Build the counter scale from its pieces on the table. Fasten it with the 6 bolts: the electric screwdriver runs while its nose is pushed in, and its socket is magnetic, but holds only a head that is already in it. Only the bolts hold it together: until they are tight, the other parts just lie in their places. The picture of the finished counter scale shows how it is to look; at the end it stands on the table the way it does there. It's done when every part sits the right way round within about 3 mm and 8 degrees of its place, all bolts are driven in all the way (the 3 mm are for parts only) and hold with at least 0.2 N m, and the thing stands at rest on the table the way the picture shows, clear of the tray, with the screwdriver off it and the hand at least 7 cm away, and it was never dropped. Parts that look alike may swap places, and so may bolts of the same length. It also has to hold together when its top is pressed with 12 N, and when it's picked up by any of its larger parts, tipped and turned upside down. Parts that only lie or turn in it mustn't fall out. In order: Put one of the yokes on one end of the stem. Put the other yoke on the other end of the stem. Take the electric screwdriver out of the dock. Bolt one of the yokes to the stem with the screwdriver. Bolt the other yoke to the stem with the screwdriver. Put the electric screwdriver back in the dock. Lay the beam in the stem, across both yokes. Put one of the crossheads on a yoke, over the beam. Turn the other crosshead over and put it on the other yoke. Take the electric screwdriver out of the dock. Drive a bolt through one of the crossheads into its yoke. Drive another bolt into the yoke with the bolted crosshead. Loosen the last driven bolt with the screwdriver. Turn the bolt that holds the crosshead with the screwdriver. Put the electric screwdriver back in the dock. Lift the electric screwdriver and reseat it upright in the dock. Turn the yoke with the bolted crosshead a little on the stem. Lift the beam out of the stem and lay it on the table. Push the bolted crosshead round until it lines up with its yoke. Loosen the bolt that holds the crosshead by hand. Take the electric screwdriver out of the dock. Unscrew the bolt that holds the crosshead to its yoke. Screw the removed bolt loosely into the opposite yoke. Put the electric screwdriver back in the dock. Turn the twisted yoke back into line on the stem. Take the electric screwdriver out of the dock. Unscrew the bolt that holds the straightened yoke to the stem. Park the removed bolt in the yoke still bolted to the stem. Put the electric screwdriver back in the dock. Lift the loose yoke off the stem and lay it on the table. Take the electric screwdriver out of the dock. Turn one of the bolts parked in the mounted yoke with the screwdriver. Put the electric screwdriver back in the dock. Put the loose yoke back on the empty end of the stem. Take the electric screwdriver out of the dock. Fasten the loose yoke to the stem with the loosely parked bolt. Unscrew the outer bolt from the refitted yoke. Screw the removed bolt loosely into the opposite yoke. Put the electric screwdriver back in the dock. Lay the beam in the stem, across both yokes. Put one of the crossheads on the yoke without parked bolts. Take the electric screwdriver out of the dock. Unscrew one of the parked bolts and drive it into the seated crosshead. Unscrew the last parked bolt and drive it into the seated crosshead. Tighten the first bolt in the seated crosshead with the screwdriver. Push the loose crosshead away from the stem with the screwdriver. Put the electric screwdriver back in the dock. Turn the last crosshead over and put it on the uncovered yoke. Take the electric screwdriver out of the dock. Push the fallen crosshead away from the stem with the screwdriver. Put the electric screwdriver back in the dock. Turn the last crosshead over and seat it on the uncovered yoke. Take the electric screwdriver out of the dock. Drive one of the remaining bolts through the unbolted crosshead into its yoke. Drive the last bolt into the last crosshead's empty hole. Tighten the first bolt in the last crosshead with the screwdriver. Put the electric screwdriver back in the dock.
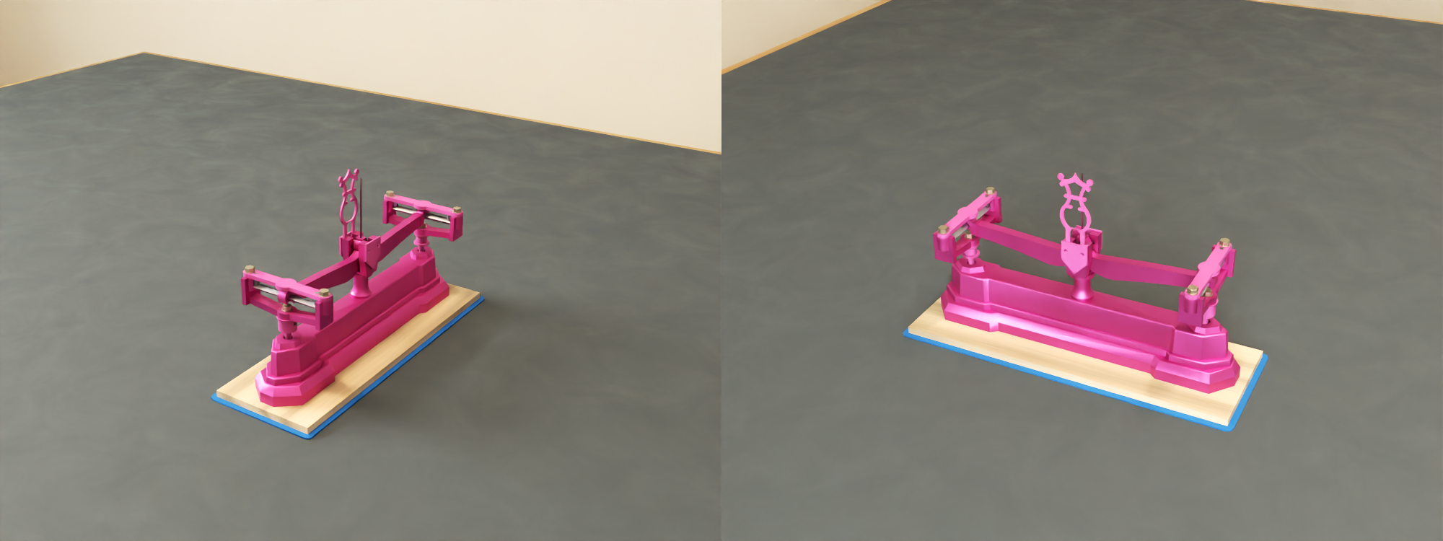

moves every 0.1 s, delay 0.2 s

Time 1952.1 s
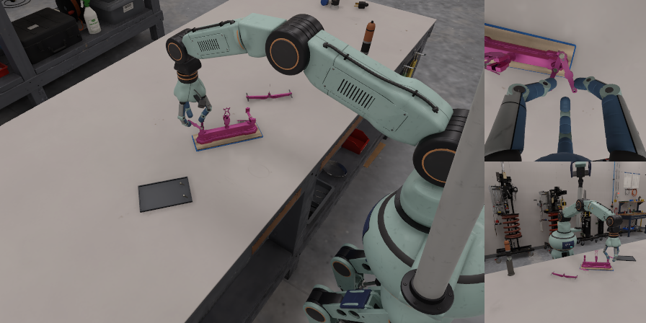C546 R457692475499600499400499500032t500476647i521512646m480512646e527603429

hold
R502499502500501499500
R503499502
R503500503500501500500
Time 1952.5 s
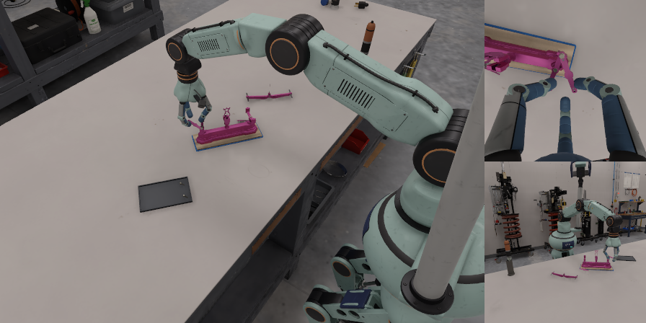C546 R457692475499600499400499500032t500476647i521512646m480512646e527603429

hold
hold
hold
hold
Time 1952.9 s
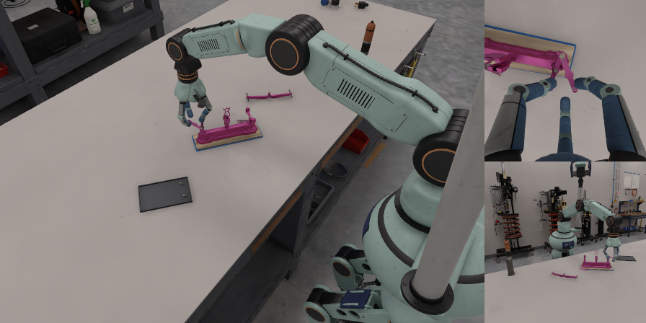C546 R458692475500600499400500501032t500476647i521512647m480512646e527603429

hold
Ri489491495
hold
hold
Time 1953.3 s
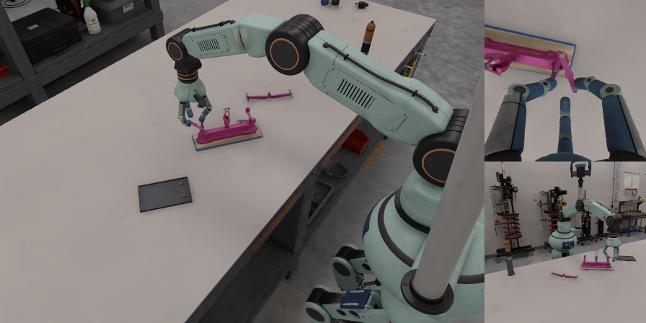C546 R458692475500600499400500501032t500476647i521512647m480512646e527603429

hold
hold
hold
hold
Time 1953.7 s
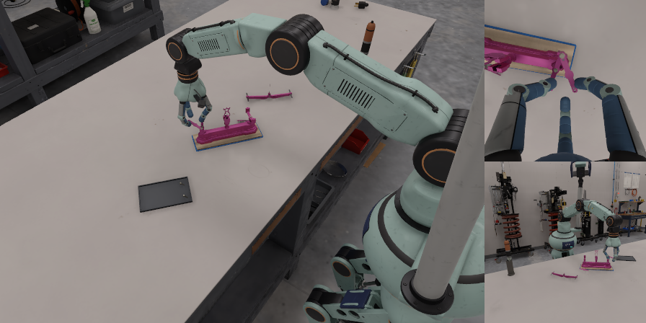C546 R458692476500600499400500501032t500476647i521512647m480512646e527603429

hold
hold
hold
hold
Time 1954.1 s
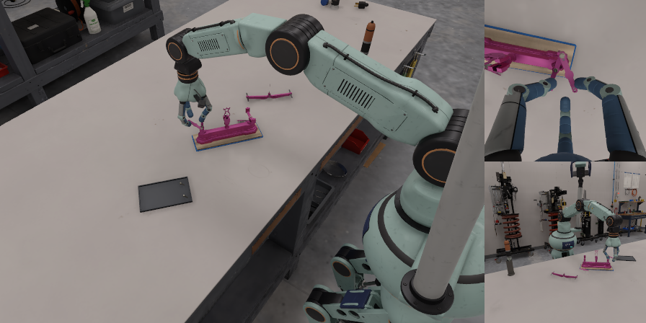C546 R458692476500600499400500502032t500476647i521512647m480512646e527603429

Ri488490495
hold
hold
hold
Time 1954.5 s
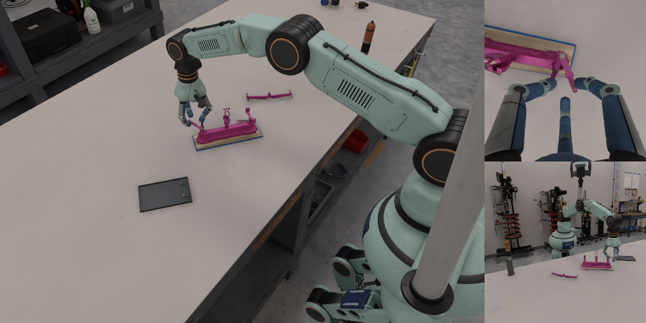C546 R458692476500600499400500501032t500476647i521512647m480512646e527603429

hold
hold
hold
Ri488491494
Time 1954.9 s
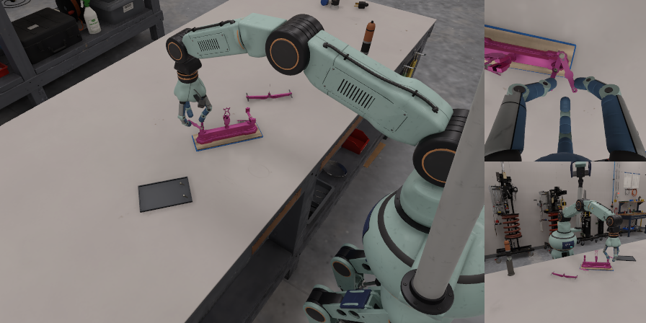C546 R458692475500600499400500502032t500476647i521512647m480512646e527603429

hold
hold
hold
hold
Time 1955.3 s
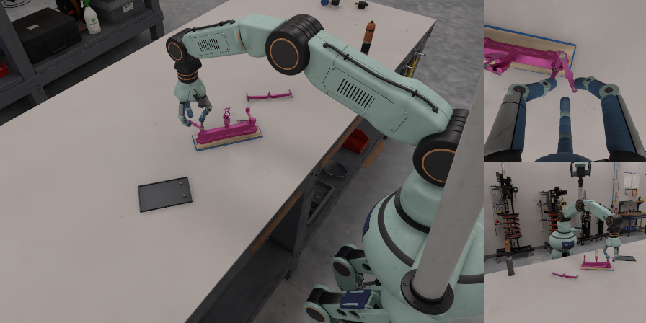C546 R458692475500600499400500502032t500476647i521512647m480512646e527603429

hold
hold
Ri489491493
hold
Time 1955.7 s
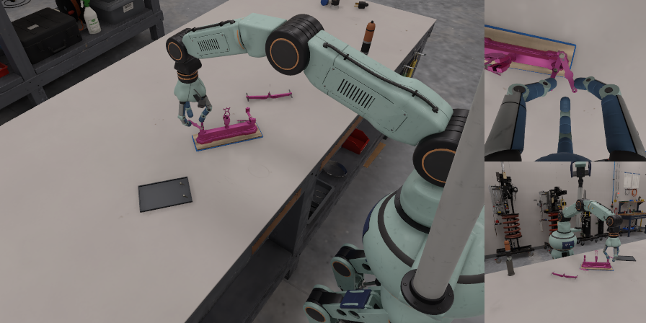C546 R458692475500600499400500502032t500476647i521512647m480512646e527603429

hold
R503500503501501500500i489491494
hold
R503499503500501500500
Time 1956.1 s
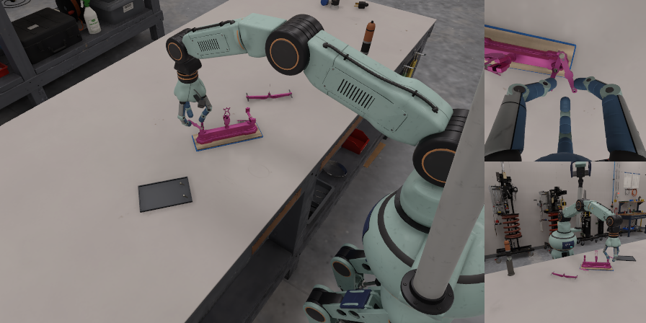C546 R458692475500600499400500502032t500476647i521512646m480512646e527603429

hold
R503500503500501499500
Ri488490495
hold
